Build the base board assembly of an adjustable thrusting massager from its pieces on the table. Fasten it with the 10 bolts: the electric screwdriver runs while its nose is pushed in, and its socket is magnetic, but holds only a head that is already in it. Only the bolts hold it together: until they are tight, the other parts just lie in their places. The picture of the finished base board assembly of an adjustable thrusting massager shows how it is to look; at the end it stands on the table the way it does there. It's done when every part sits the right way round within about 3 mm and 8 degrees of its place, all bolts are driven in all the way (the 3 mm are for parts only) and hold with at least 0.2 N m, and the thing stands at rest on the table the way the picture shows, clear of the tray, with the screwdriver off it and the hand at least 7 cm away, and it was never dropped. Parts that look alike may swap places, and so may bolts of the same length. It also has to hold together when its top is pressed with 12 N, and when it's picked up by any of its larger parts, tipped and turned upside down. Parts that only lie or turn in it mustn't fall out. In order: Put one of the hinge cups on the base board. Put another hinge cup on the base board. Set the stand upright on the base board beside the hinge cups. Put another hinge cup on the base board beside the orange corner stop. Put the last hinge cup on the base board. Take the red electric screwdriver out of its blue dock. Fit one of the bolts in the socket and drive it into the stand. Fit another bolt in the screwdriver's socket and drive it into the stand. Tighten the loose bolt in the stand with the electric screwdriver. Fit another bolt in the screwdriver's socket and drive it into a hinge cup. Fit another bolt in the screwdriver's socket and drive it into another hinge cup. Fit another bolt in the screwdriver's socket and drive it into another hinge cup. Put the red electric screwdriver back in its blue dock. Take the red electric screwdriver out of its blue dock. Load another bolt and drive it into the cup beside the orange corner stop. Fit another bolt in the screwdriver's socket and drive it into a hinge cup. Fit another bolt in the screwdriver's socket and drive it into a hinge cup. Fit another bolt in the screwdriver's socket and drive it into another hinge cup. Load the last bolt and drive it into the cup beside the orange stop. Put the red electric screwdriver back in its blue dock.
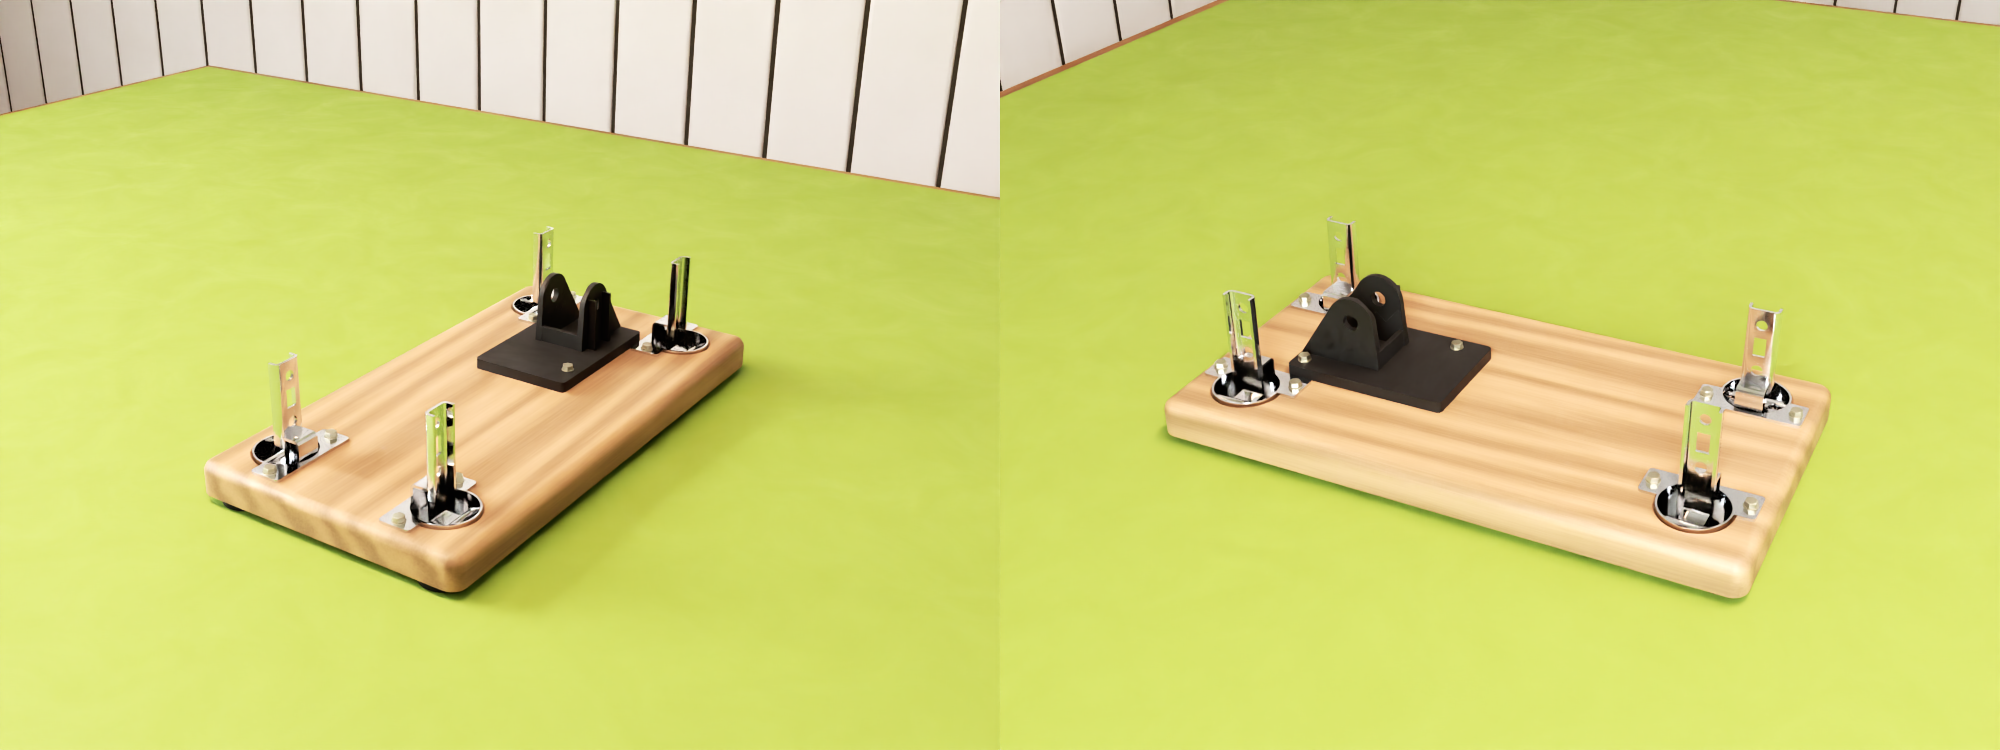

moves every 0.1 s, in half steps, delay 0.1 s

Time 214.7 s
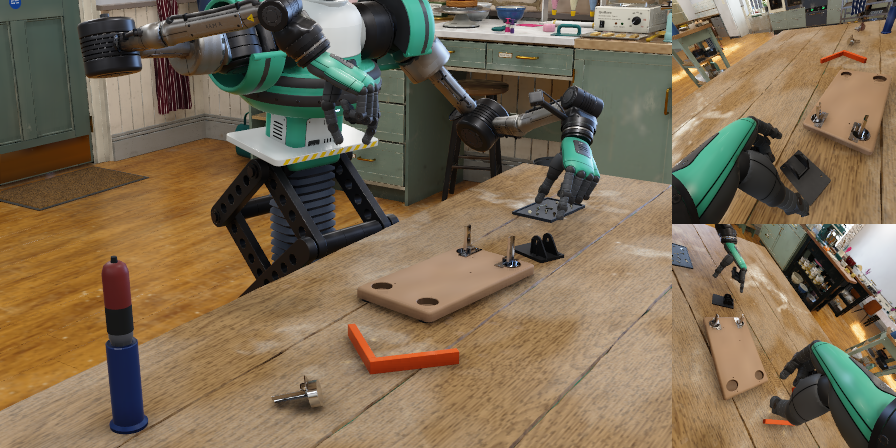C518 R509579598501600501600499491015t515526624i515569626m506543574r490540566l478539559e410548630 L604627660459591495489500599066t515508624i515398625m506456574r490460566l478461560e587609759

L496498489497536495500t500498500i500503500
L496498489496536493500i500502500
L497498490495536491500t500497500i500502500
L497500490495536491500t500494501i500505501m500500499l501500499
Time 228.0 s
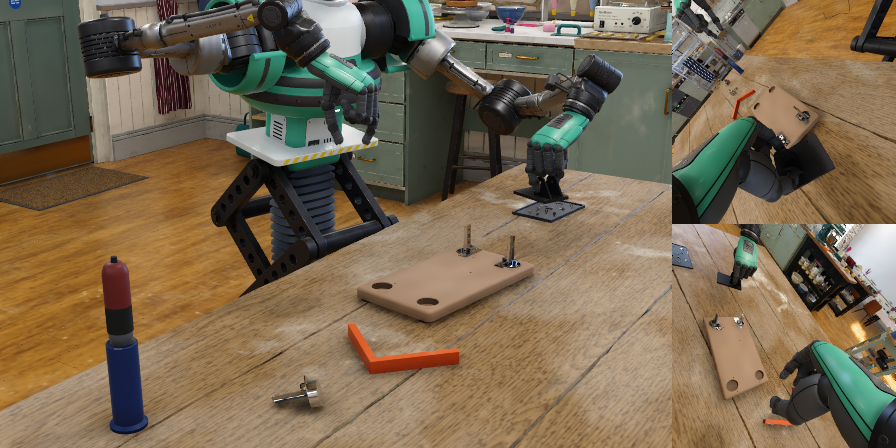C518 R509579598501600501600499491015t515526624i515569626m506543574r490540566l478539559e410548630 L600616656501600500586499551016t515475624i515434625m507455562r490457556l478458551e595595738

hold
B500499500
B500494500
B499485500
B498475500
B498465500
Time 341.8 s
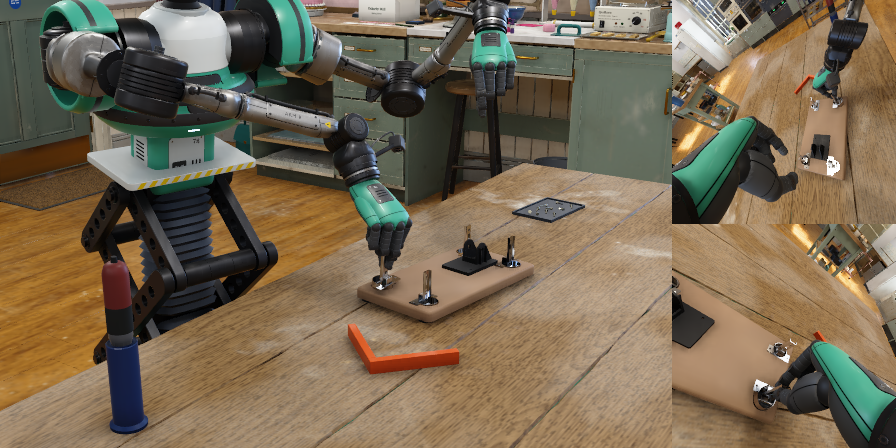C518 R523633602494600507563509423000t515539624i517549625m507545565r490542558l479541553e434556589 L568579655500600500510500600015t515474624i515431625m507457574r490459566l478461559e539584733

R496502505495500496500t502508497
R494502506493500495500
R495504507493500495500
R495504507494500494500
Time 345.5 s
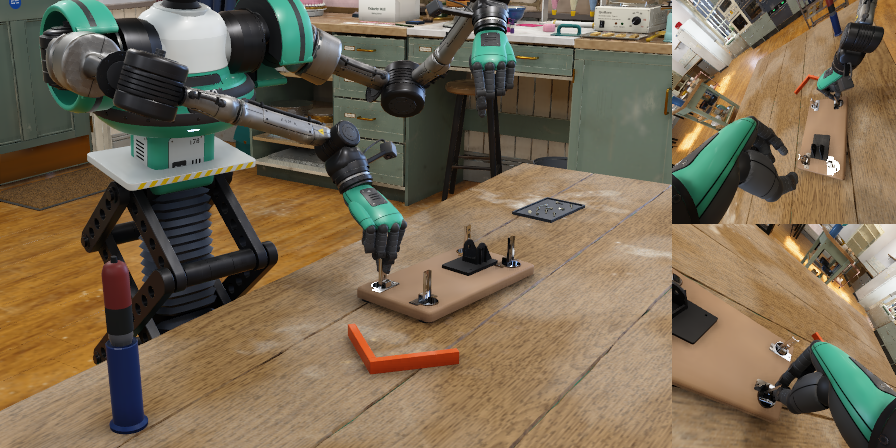C518 R522636604500600500563500423000t516539624i517549625m507545565r490542558l479541553e434557589 L568579655500600499510500600015t515474624i515431625m507457574r490459566l478461559e539584733

Rt500499500i500501500
Rt500499500
Rt500498500i500502501
Rt500498500i499503501
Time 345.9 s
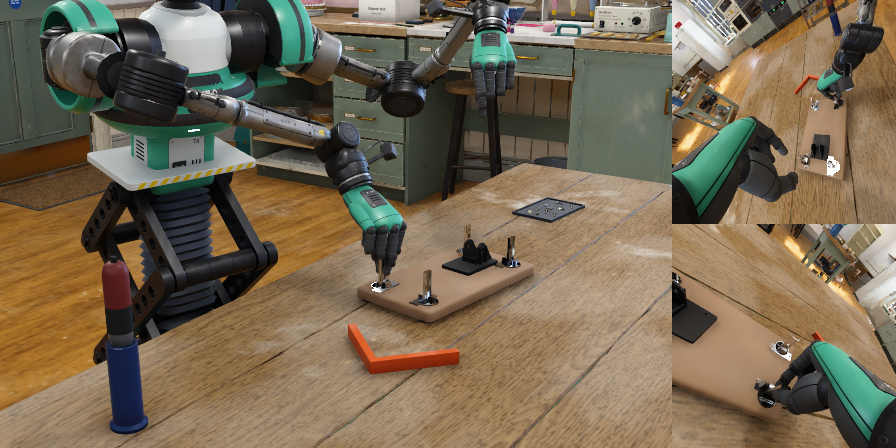C518 R522636604500600500563500423000t516537625i517550625m507545565r490542558l479541553e434557589 L568579655500600500510500600015t515474624i515431625m507457574r490459566l478461559e539584733

Rt500492499i499510500m500499503r500499503l500499502
Rt499486499i498515500m500499505r500499505l500499504
Rt500487500i499515500m500499507r500499505l500499505
Rt500493500i499509500r500499504l500499504
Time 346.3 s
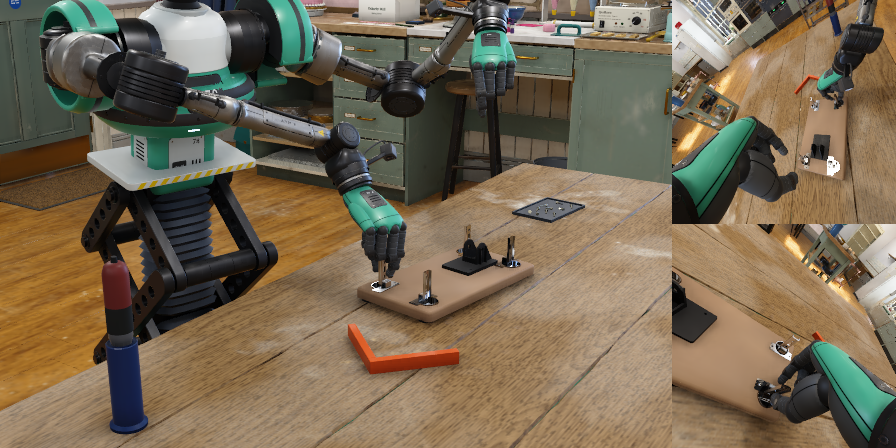C518 R522636604499600500563500423012t515527624i515563626m507544569r490541562l479540556e434557589 L568579655500600499510500600015t515474624i515431625m507457574r490459566l478461559e539584733

Rt500500501
Rt500502500m500500502
R498492501r500500501l500500501
R498474501
R500456500t500501500
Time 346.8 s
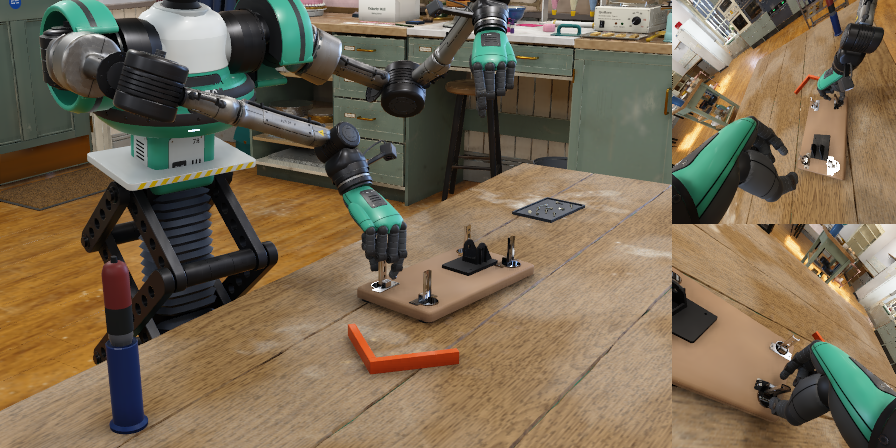C518 R522636604499600500563500423016t515525625i515568626m507543574r490540565l479539559e434557589 L568579655500600500510500600015t515474624i515431625m507457574r490459566l478461559e539584733

R500442500e492466493
R499436498
R500432500
R500438500
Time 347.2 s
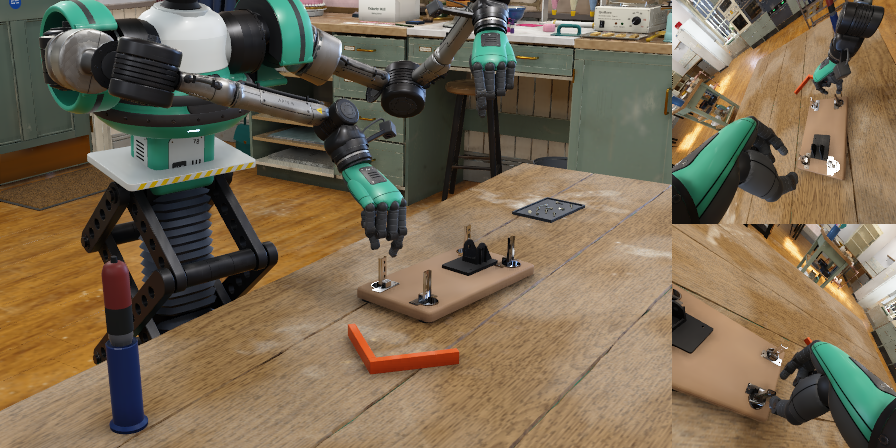C518 R522625604500600500563500423015t515525624i515568626m507543574r490540566l479539559e432551587 L568579655500600499510500600015t515474624i515431625m507457574r490459566l478461559e540584733

R501452502e495472498
R500468500
R500486500500500500500
hold
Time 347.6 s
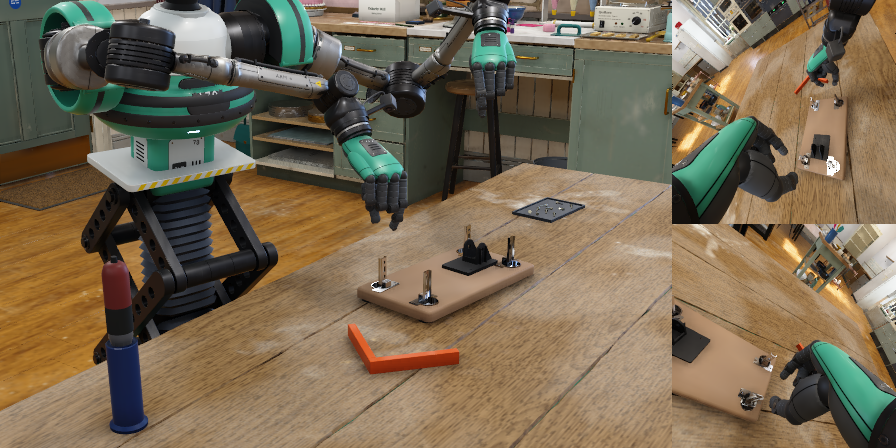C518 R522615604500600500563500423015t515526624i515568626m507543574r490540566l479539559e431546587 L568579655500600500510500600015t515474624i515431625m507457574r490459566l478461559e540584733

hold
hold
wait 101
Rt499496501i500505501m499500505r500500501
Rt499485502i500518502m499504521r500498513l501498505
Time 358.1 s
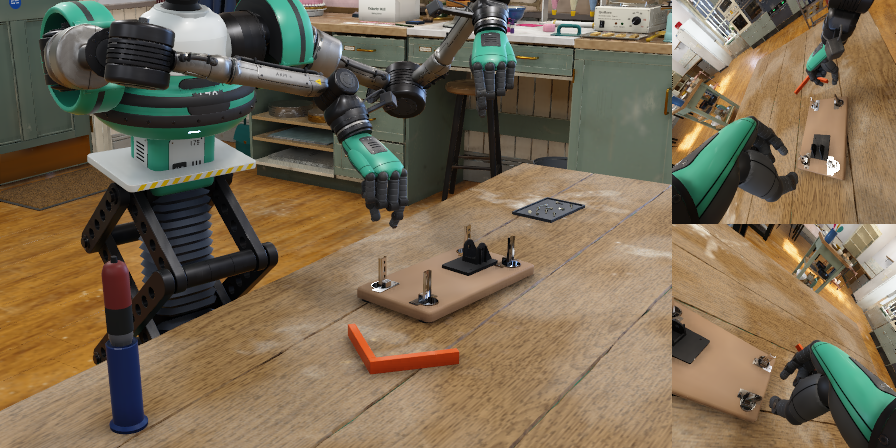C518 R522614604500600500563500423016t515525625i515569626m507543574r490540566l479539559e431546587 L568579655500600500510500600015t515474624i515431625m507457574r490459566l478461559e540584733

Rt500472500i503527500m497525542r498512541l501500526
Rt500469497i504525498m496548542r497544552l497525546
Rt501478497i505519497m499556526r497560538l492560536
Rt500489498m501533507r500547513l492561513
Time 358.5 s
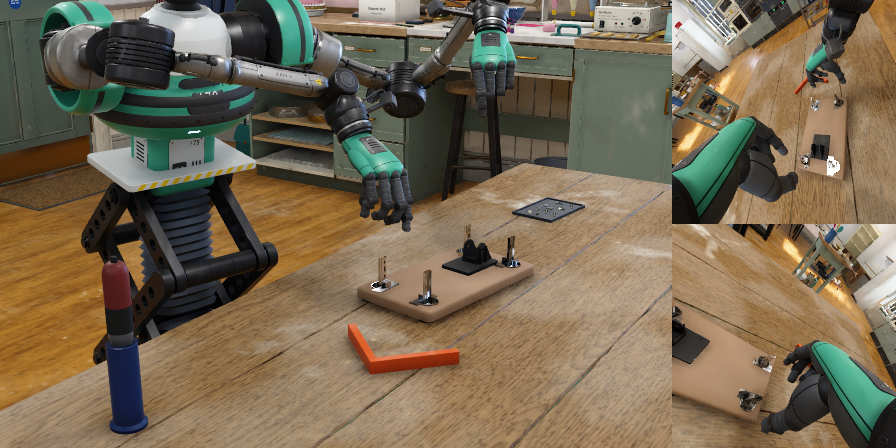C518 R522614604500600500563500423079t515495624i518599626m503579623r487567618l477552601e431546587 L568579655500600500510500600015t515474624i515431625m507457574r490459566l478461559e540584733

Rm501517500r501524500l497534497
Ri501501500r500512498l500511496
Rl500505497
Rr500503499l500504498
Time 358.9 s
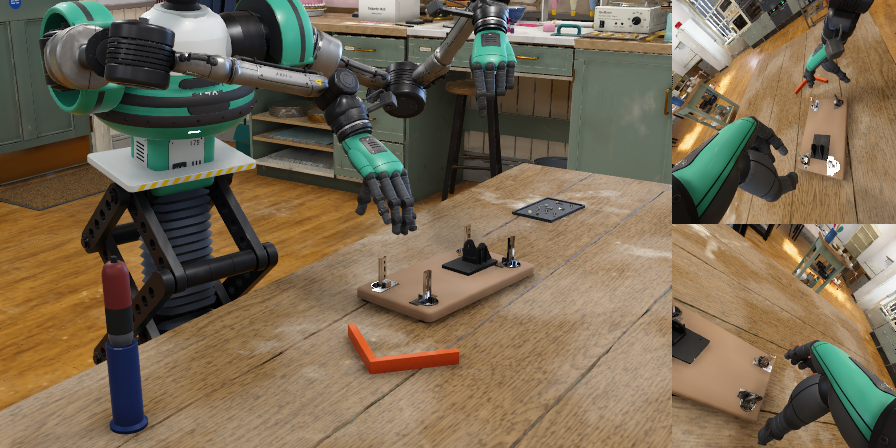C518 R522614604500600500563500423096t515488623i521606624m504605625r487605622l472601604e431546587 L568579655500600500510500600015t515474624i515431625m507457574r490459566l478461559e540584733

R498500497500498500500
R496500489500494500500
R492504474498488501500
R489506460498480501500
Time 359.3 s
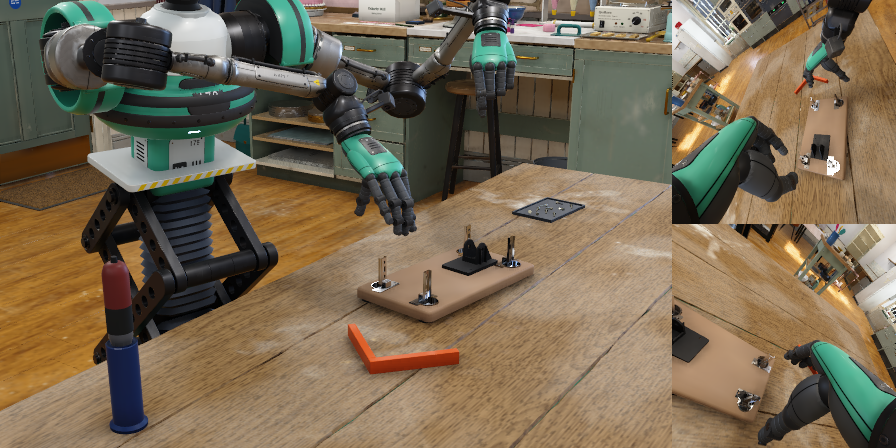C518 R522614602500600500566500425096t515488623i521605624m504606625r488607622l472604602e430546586 L568579655500600499510500600015t515474624i515431625m507457574r490459566l478461559e540584733

R483508450496472500500
R476510438493468499500e443516468
R470512427488462500500
R461512419485458497500e421520467
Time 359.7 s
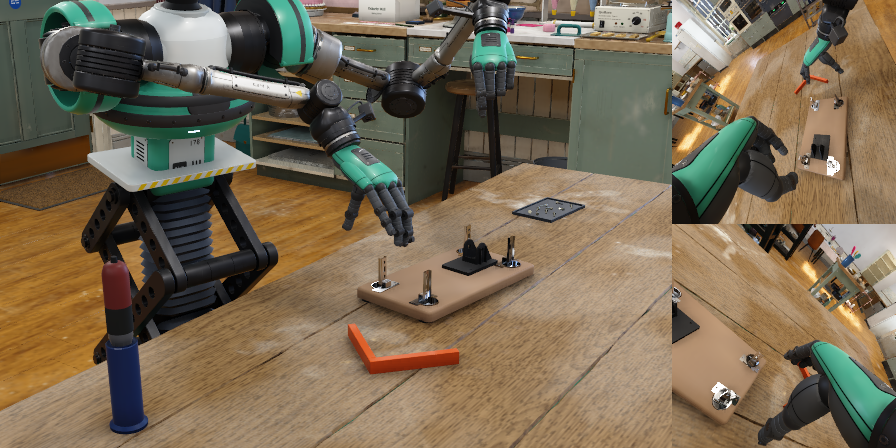C518 R518616590500600495580498440096t515488623i521605624m504606625r488607622l472605602e421548581 L568579655500600499510500600015t515474624i515431625m507457574r490459566l478461559e540584733

R452516415479454496500
R441514409475450496500e400524474
R432512408468448495500
R421510409462448494500e386522489
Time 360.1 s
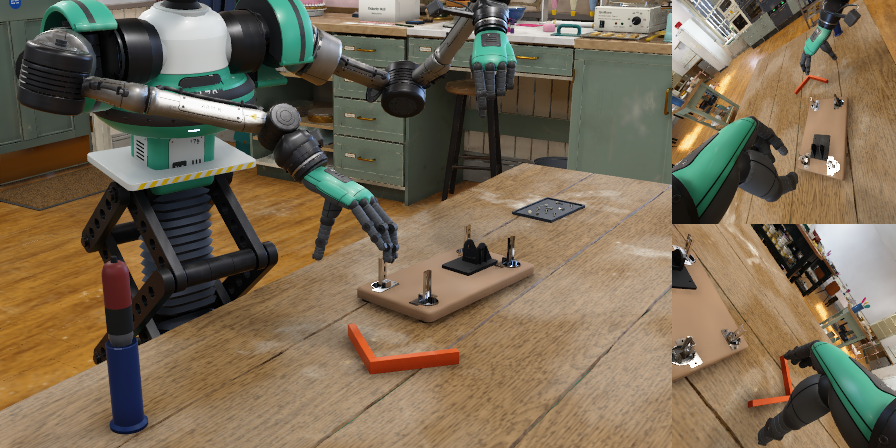C518 R507619571506598480595488473096t515488623i521605624m504606625r488607622l472605602e403552574 L569579655500600499510501600015t515474624i515431625m507457574r490459566l478461559e539584733

R412510414458450494500
R406506420452452493500e380520508
R401500427448452493500e380520520
R397498436443456493500
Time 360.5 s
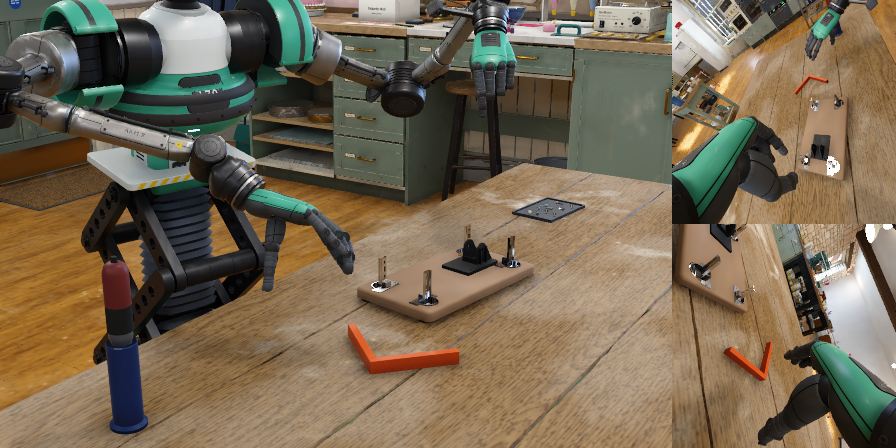C518 R489620552523586454597481514096t515488623i521605624m504606625r488607622l472605602e378555574 L568579655500600499510501600015t515474624i515431625m507457574r490459566l478461559e539584733

R397490448440460492500e393508538
R399488461441464494500
R403484470442468496500
R410480480444472495500
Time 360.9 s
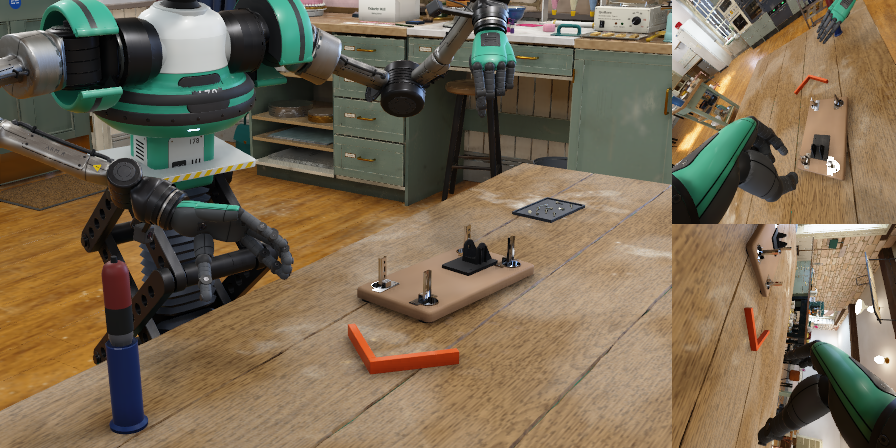C518 R468617541544559432587490548096t515488623i521605624m504606625r488607622l472605602e355558581 L568579655500600499510501600015t515474624i515431625m507457574r490459566l478461559e539584733

R418480489447476496500
R426480496452482497500
R436480502457484497500
R448482502464488497500
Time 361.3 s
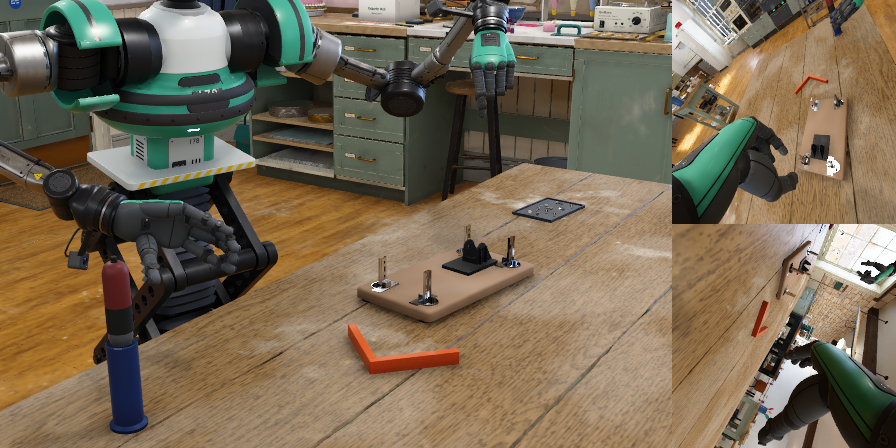C518 R452612539557530424578508562096t515488623i521605624m504606625r488607622l472605602e339558593 L568579655500600499510500600015t515474624i515431625m507457574r490459566l478461559e539584733

R461484504472492500500
R474488503481494499500e481500523
R485494502488496500500
hold
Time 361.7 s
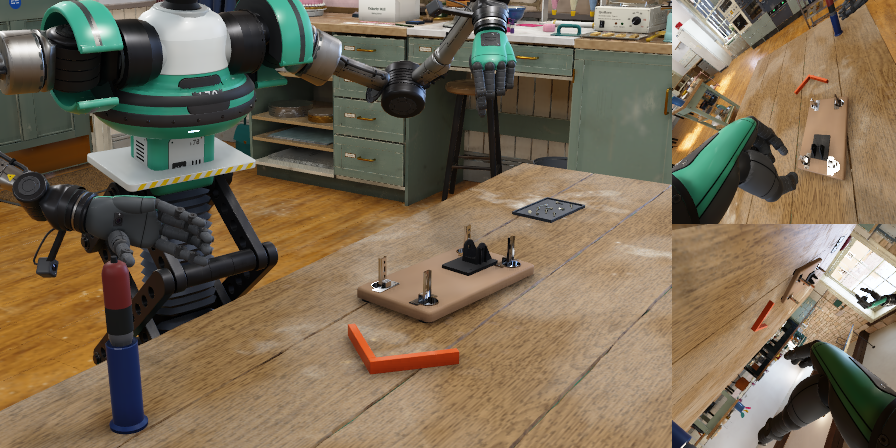C518 R444608540562515423574519564096t515488623i521605624m504606625r488607622l472605602e333556599 L568580655500600499510500600015t515474624i515431625m507457574r490459566l478461559e540584733

hold
hold
hold
hold
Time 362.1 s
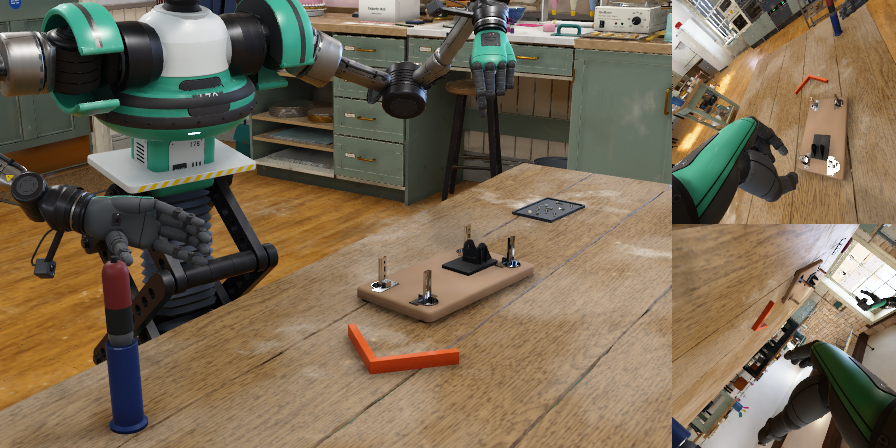C518 R444608540562514423574520564096t515488623i521605624m504606625r488607622l472605602e332557600 L568579655500600499510500600015t515474624i515431625m507457574r490459566l478461559e540584733

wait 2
R497500499
R488504486
R475510468
R464512456
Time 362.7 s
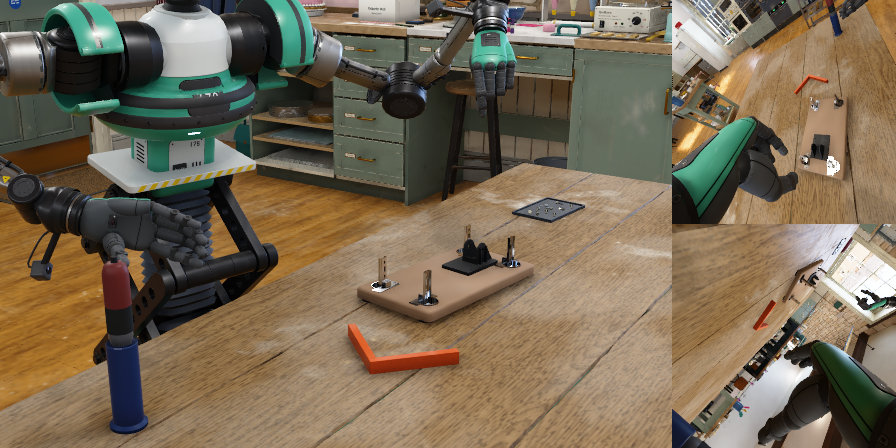C518 R442609538562514423574520564096t515488623i521605624m504606625r488607622l472605602e332556600 L568579655500600499510500600015t515474624i515431625m507457574r490459566l478461559e540584733

R457512453
R453512451
R456514451
R455516450
